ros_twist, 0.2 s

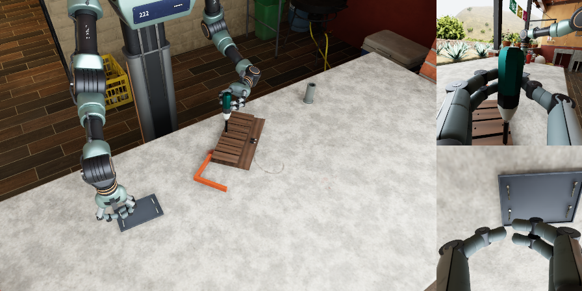R 580 -431 53, 0 3 -100, 10 99 3, 6, tips 0 -12 129, 12 12 130, -12 11 131. L 410 98 172, 49 -87 6, -87 -49 1, 27, tips 0 23 145, 12 -21 146, -12 -21 146. Base. Camera 1252 -496 964, -59 39 -70, 55 84 0

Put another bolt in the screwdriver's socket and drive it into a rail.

right_twist: {linear: {x: 0.000, y: 0.000, z: 0.000}, angular: {x: 0.00, y: 0.00, z: 0.00}}
right_gripper: {position: 0.007}
right_thumb: {thumb_x: 0.000, thumb_y: 0.000, thumb_z: 0.000}
right_index: {index_x: 0.000, index_y: 0.000, index_z: 0.000}
right_middle: {middle_x: 0.000, middle_y: 0.000, middle_z: 0.000}
left_twist: {linear: {x: 0.000, y: 0.003, z: -0.005}, angular: {x: 0.00, y: 0.00, z: 0.00}}
left_gripper: {position: 0.012}
left_thumb: {thumb_x: 0.000, thumb_y: 0.000, thumb_z: 0.000}
left_index: {index_x: 0.000, index_y: 0.000, index_z: 0.000}
left_middle: {middle_x: 0.000, middle_y: 0.000, middle_z: 0.000}
cmd_vel: {linear: {x: 0.000, y: 0.000}, angular: {z: 0.00}}
